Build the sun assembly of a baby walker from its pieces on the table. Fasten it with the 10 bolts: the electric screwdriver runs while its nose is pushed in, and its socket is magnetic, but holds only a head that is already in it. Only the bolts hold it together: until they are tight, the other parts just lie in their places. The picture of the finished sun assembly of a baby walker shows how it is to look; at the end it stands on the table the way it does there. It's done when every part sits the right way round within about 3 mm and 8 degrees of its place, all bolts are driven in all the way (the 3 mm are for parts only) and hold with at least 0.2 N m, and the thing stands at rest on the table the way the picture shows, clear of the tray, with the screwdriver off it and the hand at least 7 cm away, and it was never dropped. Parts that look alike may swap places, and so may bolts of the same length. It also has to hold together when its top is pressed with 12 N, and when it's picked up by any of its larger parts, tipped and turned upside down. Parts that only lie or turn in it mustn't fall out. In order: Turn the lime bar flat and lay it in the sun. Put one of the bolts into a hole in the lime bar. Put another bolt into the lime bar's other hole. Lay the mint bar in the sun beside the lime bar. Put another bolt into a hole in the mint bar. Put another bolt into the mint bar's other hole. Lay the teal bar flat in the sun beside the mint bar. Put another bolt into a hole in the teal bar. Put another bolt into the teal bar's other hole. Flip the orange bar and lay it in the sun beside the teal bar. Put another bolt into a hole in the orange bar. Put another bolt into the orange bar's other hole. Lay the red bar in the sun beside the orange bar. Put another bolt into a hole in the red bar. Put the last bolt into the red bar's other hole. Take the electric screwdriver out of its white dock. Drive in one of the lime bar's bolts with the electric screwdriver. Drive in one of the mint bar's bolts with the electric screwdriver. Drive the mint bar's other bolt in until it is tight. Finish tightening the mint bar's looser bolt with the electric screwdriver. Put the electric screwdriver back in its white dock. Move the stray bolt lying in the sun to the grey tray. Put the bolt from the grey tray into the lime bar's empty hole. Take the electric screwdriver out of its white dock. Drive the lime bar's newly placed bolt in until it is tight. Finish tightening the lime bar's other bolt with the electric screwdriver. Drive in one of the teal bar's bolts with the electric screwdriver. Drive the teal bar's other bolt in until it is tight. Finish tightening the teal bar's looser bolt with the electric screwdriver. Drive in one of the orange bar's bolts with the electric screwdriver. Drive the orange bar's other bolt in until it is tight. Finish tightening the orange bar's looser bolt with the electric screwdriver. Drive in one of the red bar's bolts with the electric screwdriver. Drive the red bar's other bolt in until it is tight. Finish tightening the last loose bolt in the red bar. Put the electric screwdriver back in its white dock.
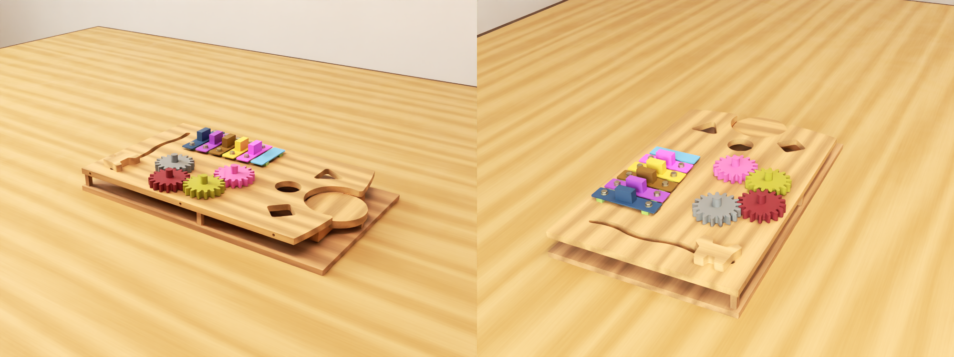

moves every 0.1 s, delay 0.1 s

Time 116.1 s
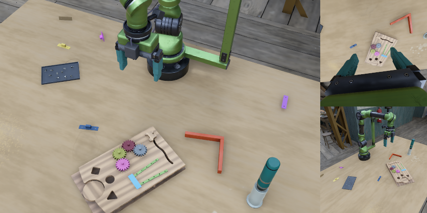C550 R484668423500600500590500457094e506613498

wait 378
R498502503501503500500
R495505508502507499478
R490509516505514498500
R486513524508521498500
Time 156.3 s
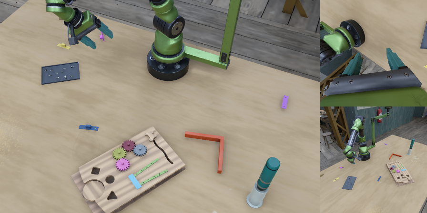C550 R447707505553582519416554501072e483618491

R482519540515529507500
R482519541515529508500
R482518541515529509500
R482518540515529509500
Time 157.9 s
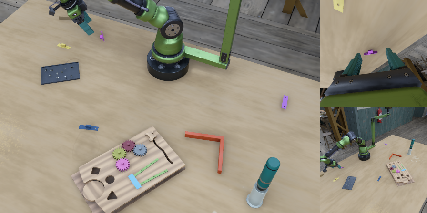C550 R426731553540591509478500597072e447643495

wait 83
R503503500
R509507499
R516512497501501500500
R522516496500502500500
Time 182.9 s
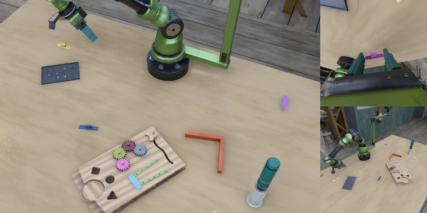C550 R431728532552585495457531585055e452638493

R481496442466508504500
R479497445466512508500e494504514
R476498446468514512500
R474500446471512517500e496505497
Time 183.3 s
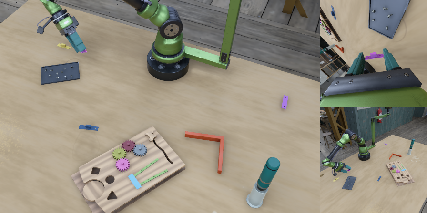C550 R423725507545574451460566563055e450639500

R473500450474506523500
R474500455479500528500
R476501461484496531500
R478504464488492533500e500502493
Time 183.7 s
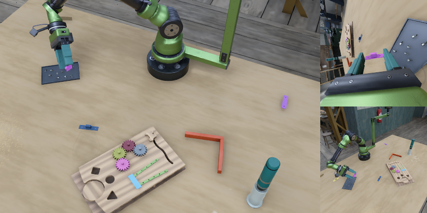C550 R411725485518559421441570539055e450639499

R479507466491489533500
R481512467492487532500
R483517467493486532500
R484519470494486529500
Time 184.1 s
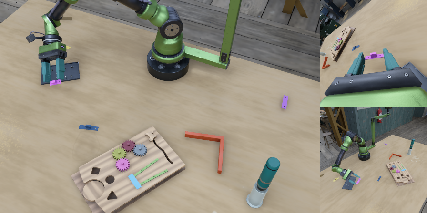C550 R403727471505553415412542521055e448642496

R488520476496488524500
R492519484497492517500
R496516492498496509500
R499513498
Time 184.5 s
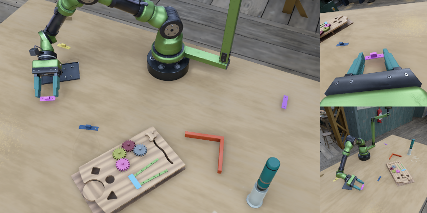C550 R396736459503547412400502498055e443649495

R500510500
R500506501
R500502501
hold
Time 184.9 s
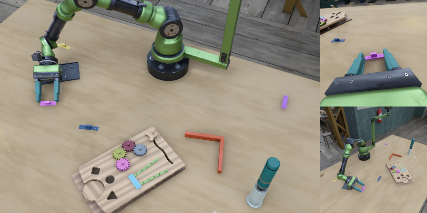C550 R396740458502547412400499497055e441652495

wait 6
R500500500500500500517
hold
hold
hold
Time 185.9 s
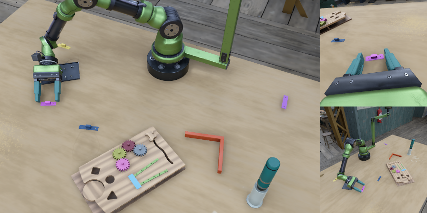C550 R396740458502547412400499497068e441652495

hold
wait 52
R500498500
R500492500
R500483500500498502460
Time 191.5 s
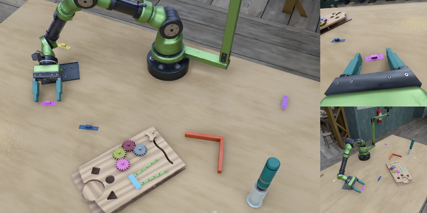C550 R396740458502547412400500497072e441652495

R501473498502492506500
R503468497504485510500
R505472496505479516500
R505480496506475520500
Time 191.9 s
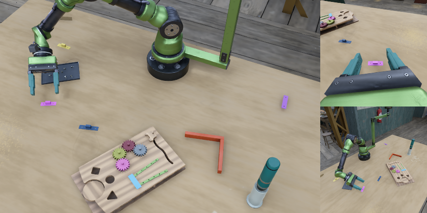C550 R397728457510551415403488481072e445645495

R504489497508474522500
R503496499508474523500
R501499499507474523500
R500501499506473522500
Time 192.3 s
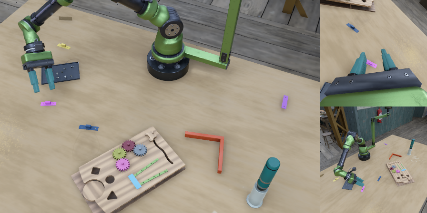C550 R398724456522567429427463443038e449640494

R499501499505473522500
R499501498504472521500
R499501499504471520500
R500502499504471519500
